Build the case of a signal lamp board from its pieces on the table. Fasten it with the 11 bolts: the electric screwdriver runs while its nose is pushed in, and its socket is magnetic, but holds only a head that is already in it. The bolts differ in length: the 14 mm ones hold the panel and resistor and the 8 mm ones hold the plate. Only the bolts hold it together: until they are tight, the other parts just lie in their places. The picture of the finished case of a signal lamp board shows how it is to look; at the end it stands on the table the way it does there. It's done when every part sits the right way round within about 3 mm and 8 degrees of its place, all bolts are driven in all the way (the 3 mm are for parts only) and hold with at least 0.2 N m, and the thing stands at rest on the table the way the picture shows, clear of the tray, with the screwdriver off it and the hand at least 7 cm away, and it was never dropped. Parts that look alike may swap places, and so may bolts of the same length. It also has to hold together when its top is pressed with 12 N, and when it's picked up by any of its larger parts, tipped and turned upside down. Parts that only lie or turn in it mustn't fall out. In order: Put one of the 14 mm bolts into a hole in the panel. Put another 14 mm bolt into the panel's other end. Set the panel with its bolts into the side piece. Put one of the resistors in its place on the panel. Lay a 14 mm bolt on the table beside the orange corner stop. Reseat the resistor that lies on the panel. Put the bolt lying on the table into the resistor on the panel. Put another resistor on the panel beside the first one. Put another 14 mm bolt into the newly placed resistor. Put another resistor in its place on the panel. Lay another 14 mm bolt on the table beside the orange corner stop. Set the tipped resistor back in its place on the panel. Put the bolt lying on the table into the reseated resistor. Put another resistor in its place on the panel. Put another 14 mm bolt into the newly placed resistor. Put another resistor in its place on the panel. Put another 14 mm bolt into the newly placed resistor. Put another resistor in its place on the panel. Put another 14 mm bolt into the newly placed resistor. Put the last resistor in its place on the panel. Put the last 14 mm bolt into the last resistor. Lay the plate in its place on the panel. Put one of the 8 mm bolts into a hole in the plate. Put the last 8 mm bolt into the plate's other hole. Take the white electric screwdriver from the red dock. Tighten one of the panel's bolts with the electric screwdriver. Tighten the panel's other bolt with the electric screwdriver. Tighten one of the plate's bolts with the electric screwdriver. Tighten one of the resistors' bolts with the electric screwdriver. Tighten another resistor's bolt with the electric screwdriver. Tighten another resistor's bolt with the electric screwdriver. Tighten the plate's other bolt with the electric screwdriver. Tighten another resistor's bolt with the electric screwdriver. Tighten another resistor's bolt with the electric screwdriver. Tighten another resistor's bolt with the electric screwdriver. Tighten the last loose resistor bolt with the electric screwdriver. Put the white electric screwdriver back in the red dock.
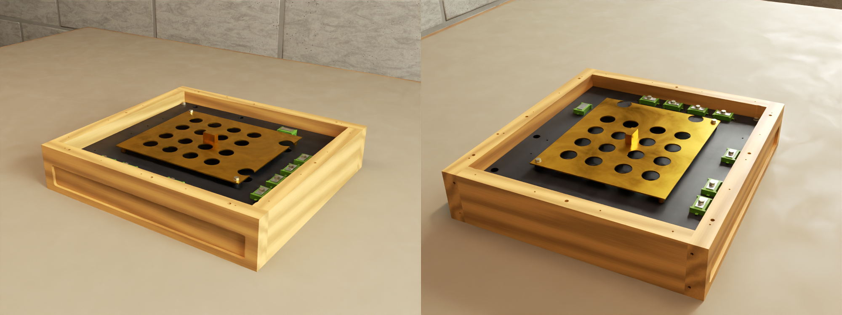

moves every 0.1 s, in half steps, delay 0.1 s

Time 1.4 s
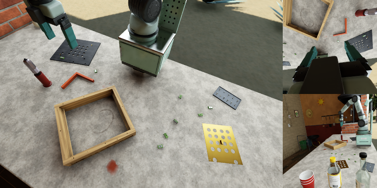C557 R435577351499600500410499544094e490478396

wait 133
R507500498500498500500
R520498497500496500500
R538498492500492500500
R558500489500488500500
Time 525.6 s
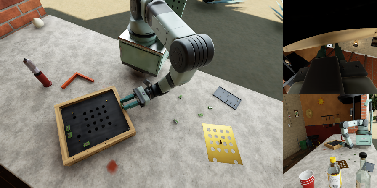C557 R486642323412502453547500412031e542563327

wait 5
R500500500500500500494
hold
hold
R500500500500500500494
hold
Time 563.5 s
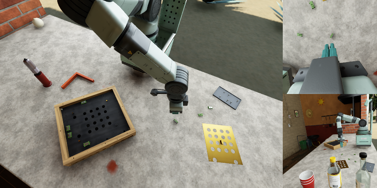C557 R547636313524597498485501401006e472534336

R391498498503524514500
R391498500505524515500e458474543
R391498503506526514500
R393500505506526514500
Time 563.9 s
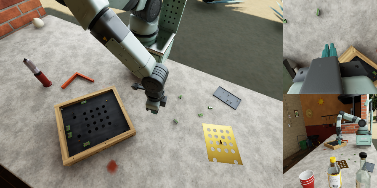C557 R523636313513599497466502406006e461527345

R391502506506526514500
R390502508506526514500e465488539
R393502510507524513500
R394502512507526513500
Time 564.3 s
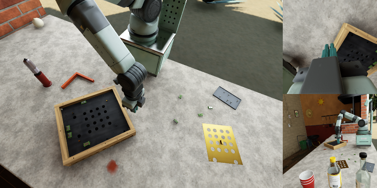C557 R499636314503600500447502415006e453523354

R393502513509526514500
R390502516510526513500e474498533
R391504520510528513500
R396506522510528513500e478504526
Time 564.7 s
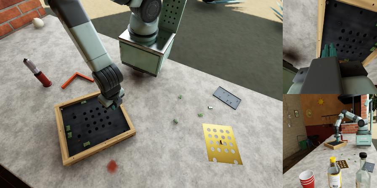C557 R475637318494600508431502427006e448522362

R396508522510526513500
R396508524512528511500
R403510526513526510500e479516516
R411514526513524510500
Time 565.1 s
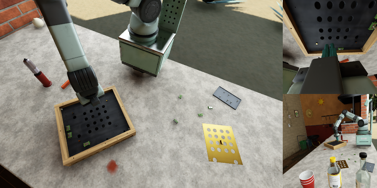C557 R452639323489598518417500444006e443523367

R432516521509518508500
R454516516506512506500
R473514510503508503500e489516503
R487508504501504501500
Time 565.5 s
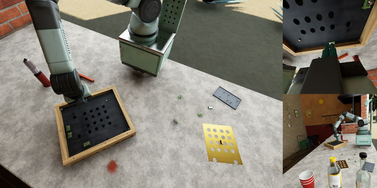C557 R439642327487596525411500454006e439527369

R494504500
hold
R500500500
hold
hold
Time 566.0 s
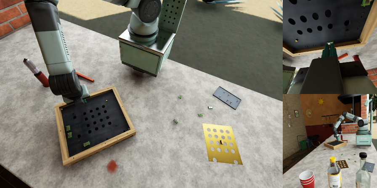C557 R437643328487596526411500455006e438529369

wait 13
R500504500
R499508501
R499510501
R500508503
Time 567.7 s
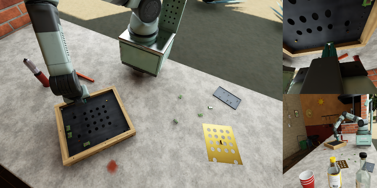C557 R437644328487596526411500455006e438529369

R501508501
R500508500
R500508500500502500500
R500508500
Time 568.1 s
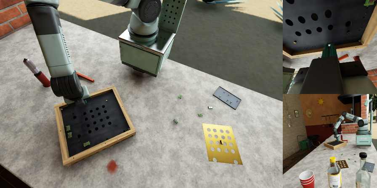C557 R437646328487596526411500455006e438530368

R500508500
R500506500
hold
R500506500
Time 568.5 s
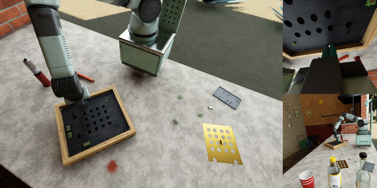C557 R437647328487596526410500456006e438531368

R499506501
hold
R499508504
hold
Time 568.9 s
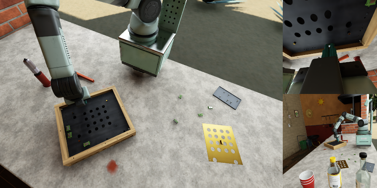C557 R437647328487596526410500456006e438531368

R499508504506500503500
R500508503513500507500
R499510501513500507500
R499510501510500504500
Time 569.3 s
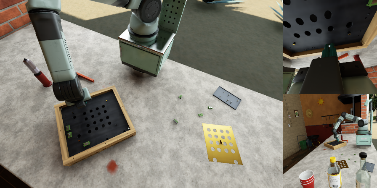C557 R437647328483593532410499456006e439532365

R500500500499500499500
hold
R500500500497500500500
hold
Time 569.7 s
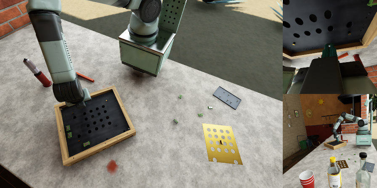C557 R437647328484593532410499456006e440532364

R500500500
hold
hold
hold
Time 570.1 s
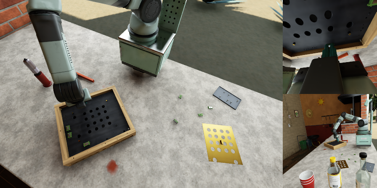C557 R437647328483593532410499456006e440532364

R500498500
R500496500
R501492499499500499500
R501490499497500497500
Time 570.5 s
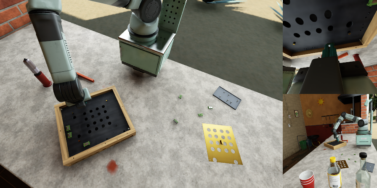C557 R437646328483593532410499456006e440532364

R501486499493500496500
R500484497491500494500
R500488497493500496500
hold
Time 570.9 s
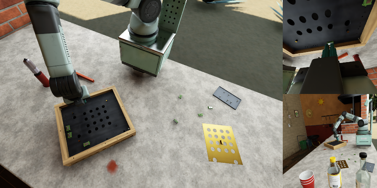C557 R437643327486595527410500456006e439529367

R501498499499500499500
hold
hold
hold
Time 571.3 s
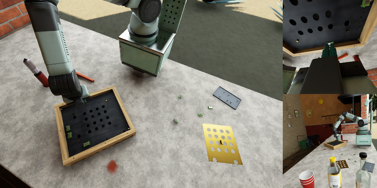C557 R438643327487596526410500456006e439528368

hold
hold
hold
hold
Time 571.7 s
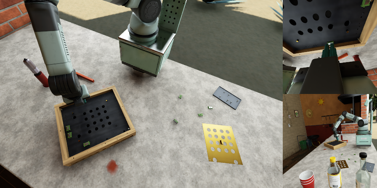C557 R438643327487596526410500456006e439528368

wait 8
R500502500
R499506501
R499508501
R499510501
R497510500
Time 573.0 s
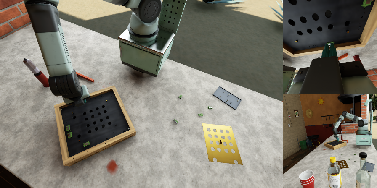C557 R437644327487596526410500456006e439529368

R499508499
R500506500
R500508500
R500508500
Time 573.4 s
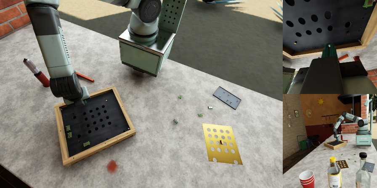C557 R437646327487596526410500456006e438530368

R500506500
hold
R500502503
R500504503
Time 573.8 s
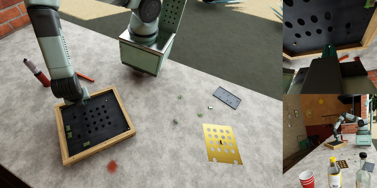C557 R437647327487596526410500456006e438531367

hold
R499504504
hold
R499504504503500503500
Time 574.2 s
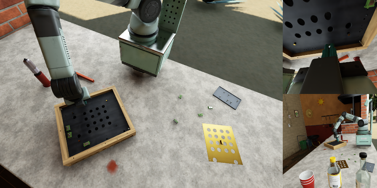C557 R437647328487596526410500456006e438531367

R499504504510500504500
R500504500513500507500
R500504500513500507500
R500506500507500504500
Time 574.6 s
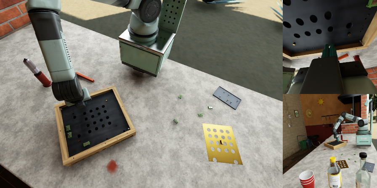C557 R437647328484594531410500456006e440532364

R500506500504500501500
R500508500
hold
R500508500
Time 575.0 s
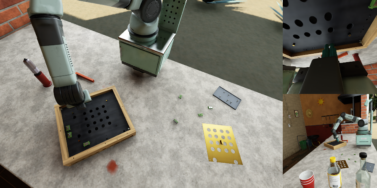C557 R437647328482592536410500456006e441533361

hold
hold
hold
hold
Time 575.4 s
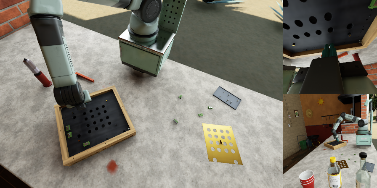C557 R437647328482592536410500456006e441533361

hold
R500508500
hold
R500506500
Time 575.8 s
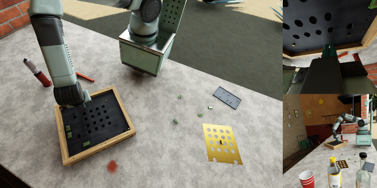C557 R437647328482592536410500456006e441533361

R500504500
R500500500e492502509
R500496500496500499500
R501490499493500496500
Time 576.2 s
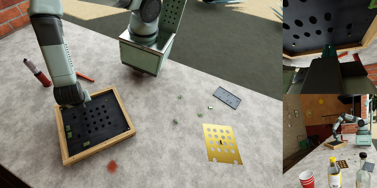C557 R437647328482592535410500456006e441533362

R501484499490500496500
R501482499489500495500
R499484499490500496500
R500490500494500497500
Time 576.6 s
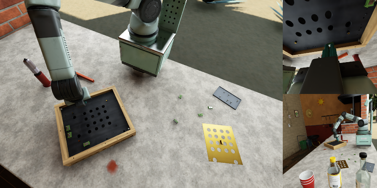C557 R437644327485595529410499455006e439530366

R500496500497500497500
R500498500
hold
hold
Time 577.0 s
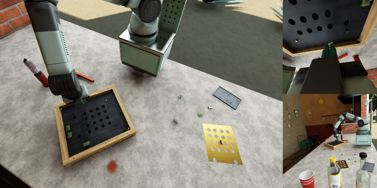C557 R437643327487596526410500456006e439528369

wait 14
R500502500
R499506501
R499510504
R500510503
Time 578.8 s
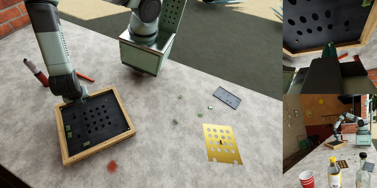C557 R437644328487596526410500456006e439529369

R500508503
R499508501
R499508501
R500508500
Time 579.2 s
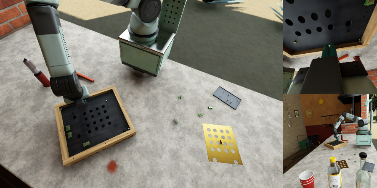C557 R437646328487596526410500456006e438530368

R500506500
R500506500
hold
R501504501
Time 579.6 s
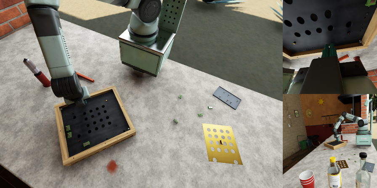C557 R437647328487596526410500456006e438531368

R500504503
hold
R499506504
hold
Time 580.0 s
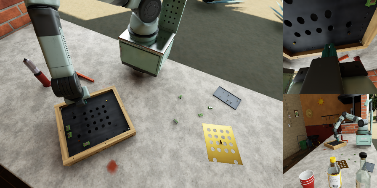C557 R437647328487596526410500455006e438531368

R499506504504500501500
R499508504511500505500
R500508503513500507500
R500508500511500505500
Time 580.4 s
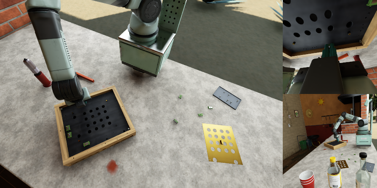C557 R437647328484594531411500455006e439531366

R500510500
R501510499501500501500
R500500500500500500500
hold
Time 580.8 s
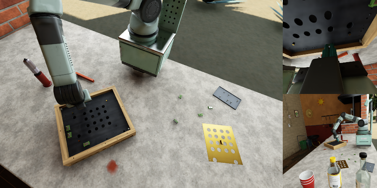C557 R437647328482592535410500455006e441533362

R500500500
hold
hold
hold
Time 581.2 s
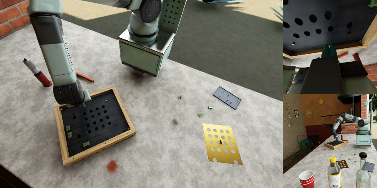C557 R437647328482592535410500455006e441533362

hold
hold
hold
R500496497
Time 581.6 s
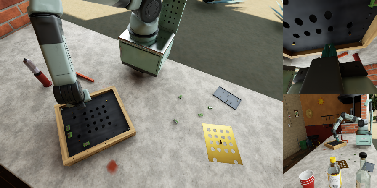C557 R437647328482592535410500455006e441533362

R501492499497500500500
R500490500496500499500
R499488501493500496500
R499486501487500493500
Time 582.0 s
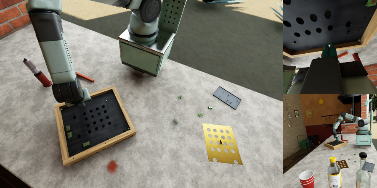C557 R437645328483593533410499455006e441531363

R500488500487500493500
R500494500493500496500
R500498500
hold
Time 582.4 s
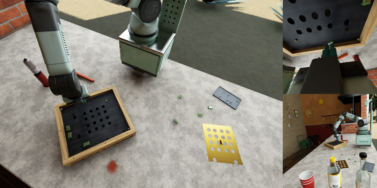C557 R437643328487596526411500455006e439528368

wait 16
R500502500
R499506501
R499510501
R500510500
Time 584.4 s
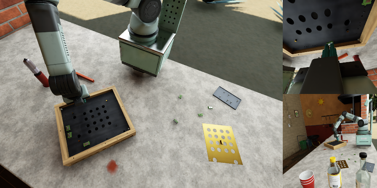C557 R437644328487596526410500455006e439528368

R499508499
R497506500
R499508501
R500508500
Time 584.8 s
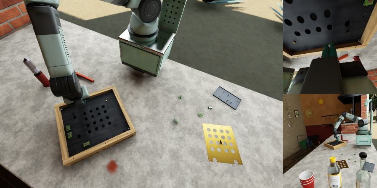C557 R436646328487596526410500455006e439529368

R500506500
R501504501
R501504501
hold
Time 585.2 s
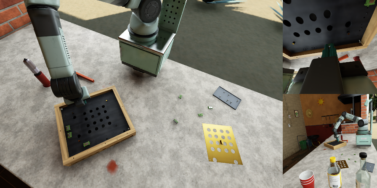C557 R437647328486596526410499455006e439530367

hold
R500506503
hold
R499506504
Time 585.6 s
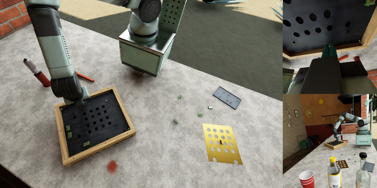C557 R437647328486596526410499455006e439530367

R499506504504500501500
R500508503511500505500
R500508500513500507500
R500500500497500497500
